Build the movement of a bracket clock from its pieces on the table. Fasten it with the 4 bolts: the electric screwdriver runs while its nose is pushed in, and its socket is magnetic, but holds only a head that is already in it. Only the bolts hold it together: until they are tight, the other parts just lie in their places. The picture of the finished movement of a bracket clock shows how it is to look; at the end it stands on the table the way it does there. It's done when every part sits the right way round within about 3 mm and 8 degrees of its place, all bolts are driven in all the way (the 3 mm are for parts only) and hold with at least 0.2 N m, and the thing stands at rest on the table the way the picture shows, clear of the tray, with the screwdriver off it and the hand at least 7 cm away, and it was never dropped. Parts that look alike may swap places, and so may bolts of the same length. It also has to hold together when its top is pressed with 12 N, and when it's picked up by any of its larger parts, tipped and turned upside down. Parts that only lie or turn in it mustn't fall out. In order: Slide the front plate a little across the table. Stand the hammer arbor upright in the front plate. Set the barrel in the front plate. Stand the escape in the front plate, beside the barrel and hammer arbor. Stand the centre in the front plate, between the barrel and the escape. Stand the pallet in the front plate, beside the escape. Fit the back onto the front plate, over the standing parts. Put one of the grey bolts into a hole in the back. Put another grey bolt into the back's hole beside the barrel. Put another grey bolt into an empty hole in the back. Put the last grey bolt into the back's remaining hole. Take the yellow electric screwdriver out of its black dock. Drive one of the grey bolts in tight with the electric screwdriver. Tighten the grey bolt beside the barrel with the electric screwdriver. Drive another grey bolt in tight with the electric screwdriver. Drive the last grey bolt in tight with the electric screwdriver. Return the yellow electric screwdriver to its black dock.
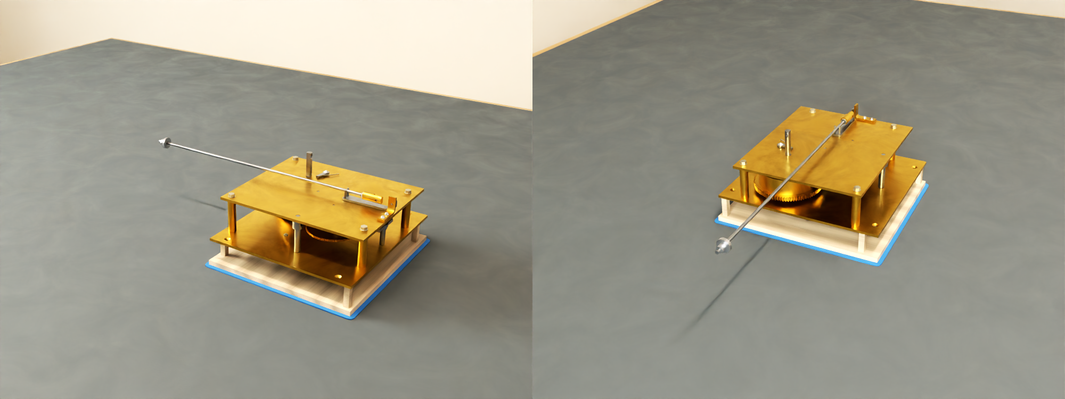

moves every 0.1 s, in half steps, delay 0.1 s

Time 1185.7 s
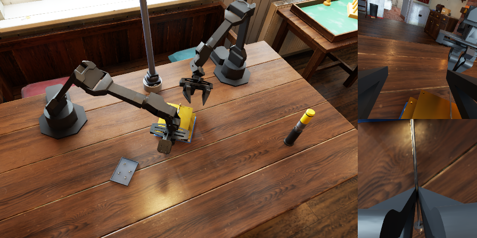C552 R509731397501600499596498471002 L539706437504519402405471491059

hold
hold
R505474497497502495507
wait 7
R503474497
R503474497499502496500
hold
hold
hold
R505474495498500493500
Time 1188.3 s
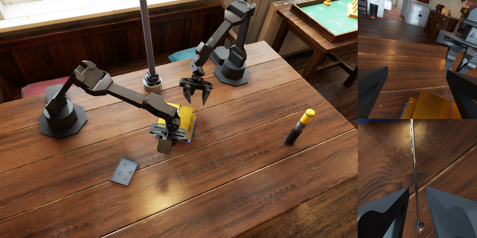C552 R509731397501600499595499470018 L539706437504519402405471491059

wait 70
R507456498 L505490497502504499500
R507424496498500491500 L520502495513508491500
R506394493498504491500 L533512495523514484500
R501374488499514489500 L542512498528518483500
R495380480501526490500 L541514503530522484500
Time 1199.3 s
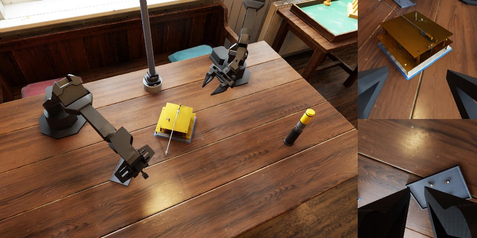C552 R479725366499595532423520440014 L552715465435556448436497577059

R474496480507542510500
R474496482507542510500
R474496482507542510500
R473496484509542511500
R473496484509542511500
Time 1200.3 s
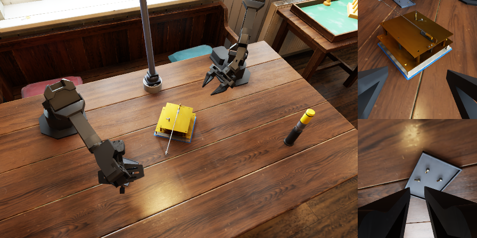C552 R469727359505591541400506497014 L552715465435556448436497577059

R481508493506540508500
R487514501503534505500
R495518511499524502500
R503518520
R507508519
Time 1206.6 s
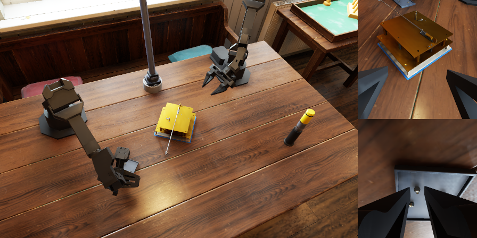C552 R466745366508589545403497524014 L552715465435556448436497577059

R505484495
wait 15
R507486498497500497500
R506494502499500498500
R507500506501500498500
hold
R507498504
R506490500499500498500
R505484497
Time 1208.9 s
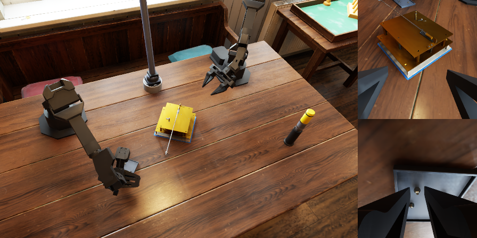C552 R466746367508589545403496524014 L552715465435556448436497577059

R505484495497500495500
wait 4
R504486495
R503496497498500499500
R502504499500500500500
R502506499
hold
hold
hold
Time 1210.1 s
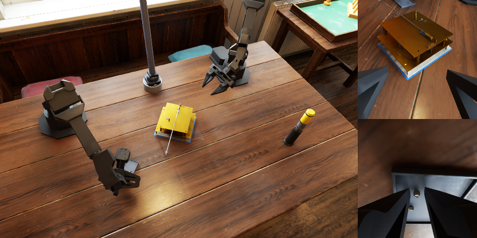C552 R466747367508588546403496524014 L552715465435556448436497577059

hold
hold
hold
hold
hold
hold
R502498499
R501500498500500500500
hold
R501502498
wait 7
R501502498500500500496
R501498498498500499500
R503492497499500498496
R501490496497500497497
hold
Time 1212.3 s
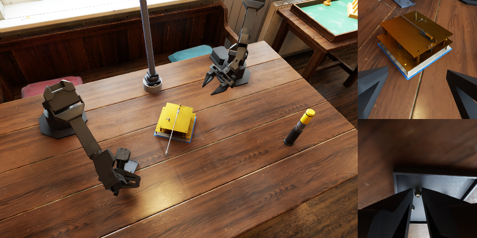C552 R466747367508588547403496524007 L552715465435556448436497577059

R501488496496500499497
hold
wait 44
R503474497497500497500
R508440494493500496500
R520408495485496496500
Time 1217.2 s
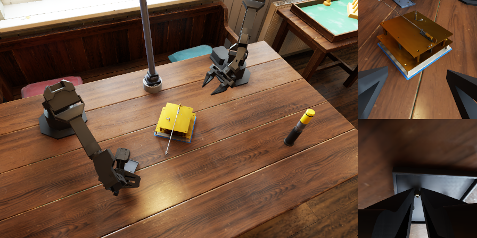C552 R466747367508588547403496524006 L552715465435556448436497577059

R538378498466490495500
R557370510452480493500
R571382529441474494500
R579400537438470493500
R584416541434468492500
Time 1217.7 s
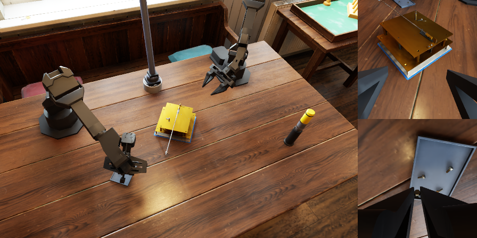C552 R473732370504596528401499515006 L552715465435556448436497577059

R584432547436466490500
R589444552437464488500
R595448562440462485500
R601448570443460482500
R603444577448460479500
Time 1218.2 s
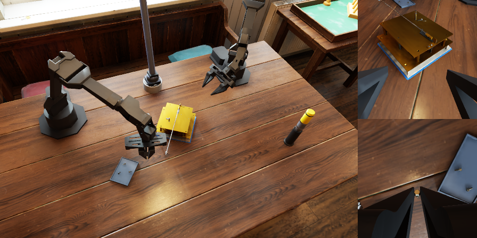C552 R490725381505599489401504490006 L552715465435556448436497577059

R600442580453460476500
R595438583455462475500
R589432588460462472500
R583428594463462471500
R576426605467460470500
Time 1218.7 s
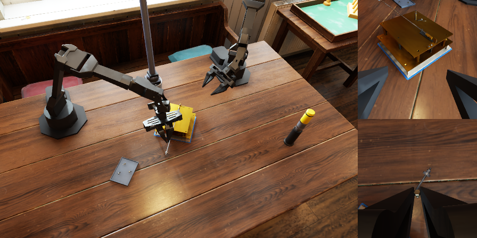C552 R509720397523591464408508463006 L552715465435556448436497577059

R571432610471460471500
R565444614474460474500
R563458616476460476500
R559470621479460479500
R554484624480460482500
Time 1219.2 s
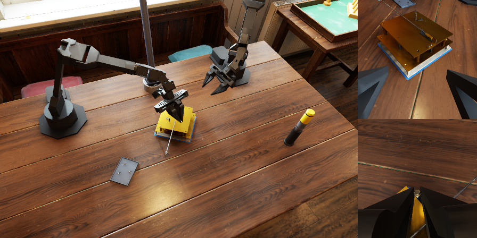C552 R522714419545578458422512438006 L552715465435556448436497577059

R547500626482460484500
R541510626483462487500
R536514623485462487500
R528522608489466488500
R520536585490472491500
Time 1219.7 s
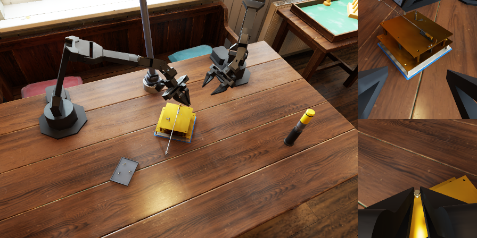C552 R530716444562569464442509419006 L552715465435556448436497577059

R511544555493482494500
R506546529
R505534512
hold
R504498501499498496500
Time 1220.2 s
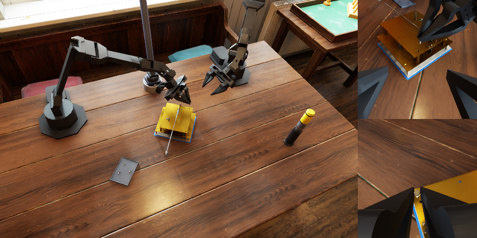C552 R532725453567567468450508414006 L552715465435556448436497577059

R506480500502498494500
R506472500
R506472500502498494500
R505470497
hold
hold
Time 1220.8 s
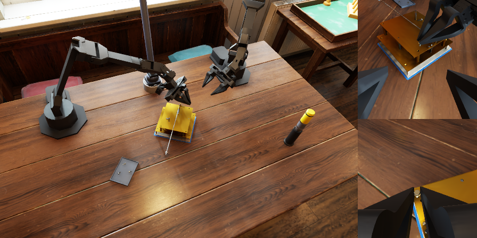C552 R532726453567567468451508413006 L552715465435556448436497577059

R505470497
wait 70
R505478497
R505496497501502496500
R503510497500502500500
R503518497
R503514497
hold
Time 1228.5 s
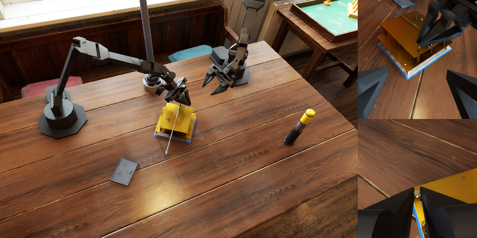C552 R532729453567567468450508414006 L552715465435556448436497577059

R505490497
R504478499502500494500
R506472500
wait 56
R504472499
R505472497
R504472493502502494500
hold
hold
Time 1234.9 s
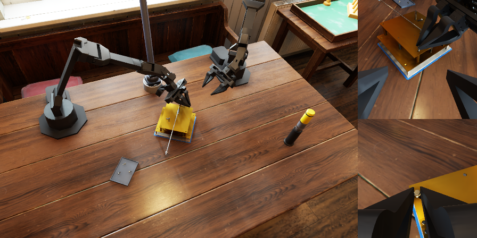C552 R532730453566568468450508414006 L552715465435556448436497577059

hold
R503472497
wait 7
R502474499499500496500
hold
hold
hold
hold
R502472499
hold
hold
hold
hold
hold
R502476499
R502486501501500498500
R502492501
R502494501
hold
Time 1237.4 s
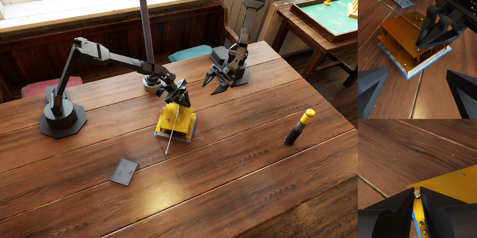C552 R532730452566568467450507414006 L552715465435556448436497577059

R502492501499500498500
hold
hold
hold
hold
hold
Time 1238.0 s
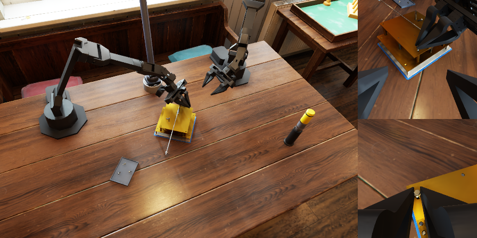C552 R532730452566568467449507414006 L552715465435556448436497577059

hold
hold
R501494502
R499494502
hold
hold
hold
hold
hold
hold
hold
hold
hold
hold
R503492503
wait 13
R503494503
hold
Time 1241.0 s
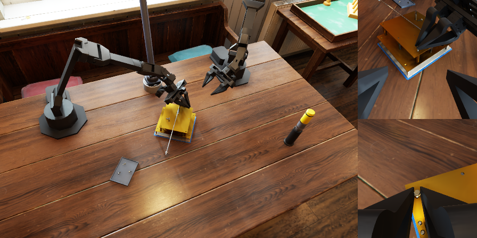C552 R532731452566568466449507414006 L552715465435556448436497577059

hold
hold
hold
hold
hold
hold
hold
hold
hold
R503494505
R500492506
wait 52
R503476505501500496500
R508452502502500492500
R506444502503496490500
R504446501503492490500
hold
R502456499503494490500
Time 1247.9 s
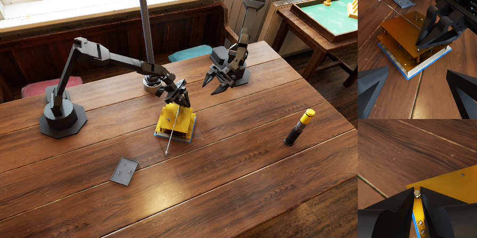C552 R532730452566568467450506414006 L552715465435556448436497577059

R503464497502496492500
R505468497502498494500
R507468498
R507468498
hold
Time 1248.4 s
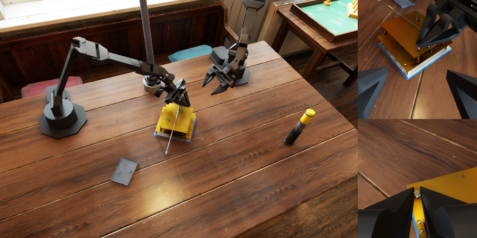C552 R531730452567567470453507412006 L552715465435556448436497577059

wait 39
R507472498
R509482498502500494500
R509486498
R509488498501498496500
R509486498
R509478498501498496500
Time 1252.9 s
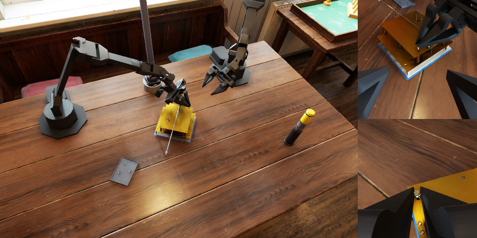C552 R532729452568567470453508412006 L552715465435556448436497577059

R509472498502500494500
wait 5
R510472501
R510478501502500494500
R510486503501500496500
R510488503
hold
R510478503502500494500
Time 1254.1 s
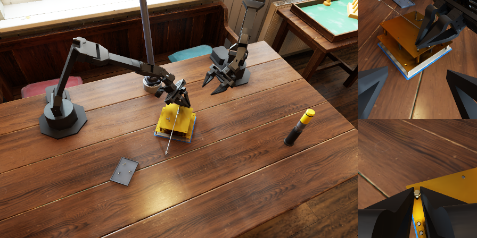C552 R532730452567568470453507412006 L552715465435556448436497577059

R510468503502500492500
R510466503
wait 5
R507476504502500494500
R505488504499500498500
R505492504
hold
hold
hold
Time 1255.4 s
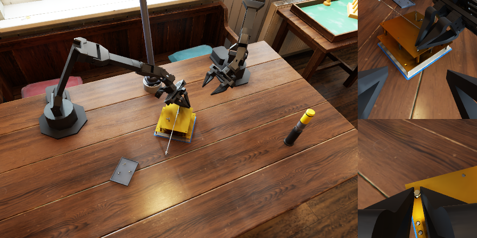C552 R532731452567568470453507412006 L552715465435556448436497577059

R505488505
hold
hold
hold
hold
hold
hold
hold
R505490505
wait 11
R502490507
hold
hold
hold
hold
hold
hold
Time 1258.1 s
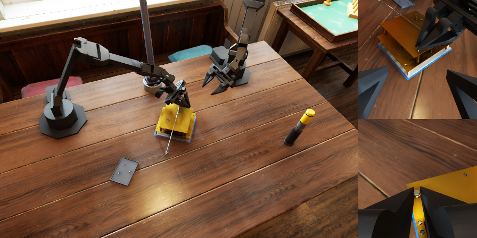C552 R532731452567568470453507412006 L552715465435556448436497577059

hold
hold
hold
hold
hold
R503490503
R503490503499500498500
hold
hold
hold
R503486503501500498500
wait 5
R506488502
hold
R508488500
hold
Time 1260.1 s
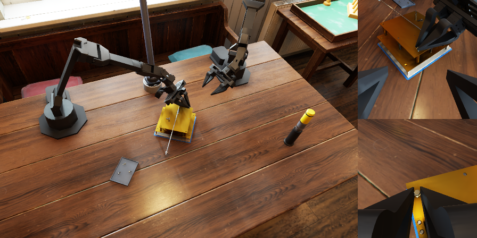C552 R532731452567568469453506412006 L552715465435556448436497577059

hold
hold
hold
hold
hold
hold
hold
hold
R506492500
R504498501500500500500
R502502501
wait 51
R502502501500500500509
hold
hold
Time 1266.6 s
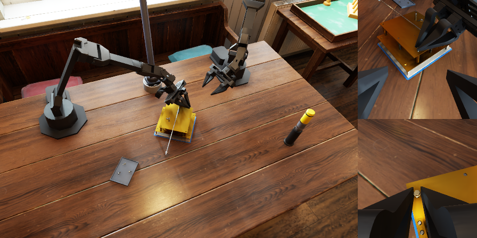C552 R532731452567568469453506412012 L552715465435556448436497577059

hold
hold
hold
hold
hold
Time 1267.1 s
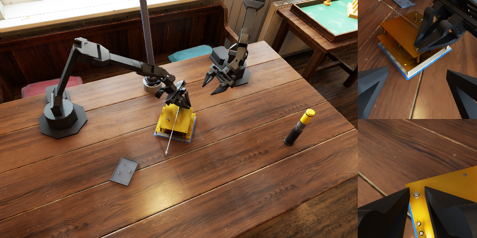C552 R532731452567568469453506412015 L552715465435556448436497577059

hold
hold
hold
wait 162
R495474505501500498500 L496470493491502504500
R487428509502500494503 L490438485482504505500
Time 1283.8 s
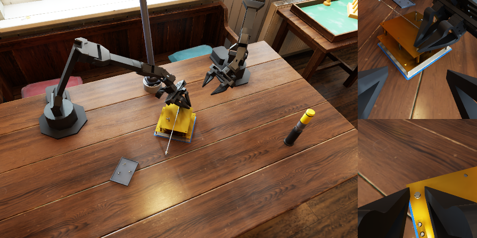C552 R532731452567568469453506412015 L552715465435555448436497577059

R478384504503502490503 L485398481471508508500
R474342495506506485496 L481366480463510512500
R470332473513514483500 L480352488459512513500
R464350444521522483500 L483348495457512513500
R461366418528530483500 L484348504457512511500
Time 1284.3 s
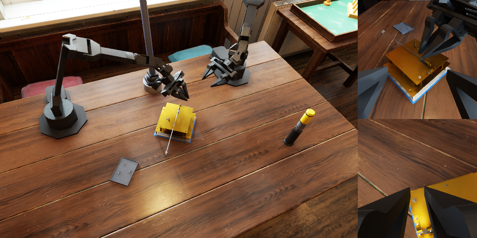C552 R528717452567567469451508413014 L550701463430544444440506579059

R456376398530536482500 L487346511457512511500
R455382396531536480500 L489346518458512509500
R453384403531536478500 L489344524458514509500
R448394406533536478500 L483350516461518506500
R440406404535538479500 L471358498468524501500
